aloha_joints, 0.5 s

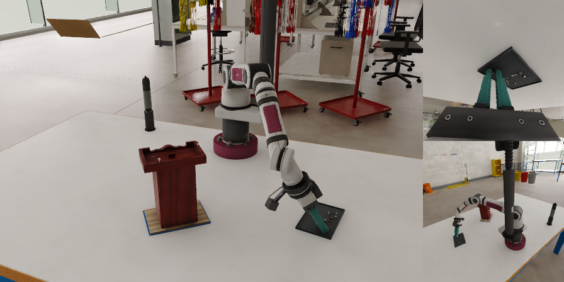R joints -32 70 56 16 71 -130, 390 386 18, -27 42 -86, -84 -54 0, 9. Camera 1274 463 649, -83 -37 -41, -40 92 -2
[-0.555, 1.214, 0.981, 0.278, 1.234, -2.272, 0.11]

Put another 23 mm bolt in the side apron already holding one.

[-0.561, 1.163, 1.016, 0.239, 1.235, -2.239, 0.00]
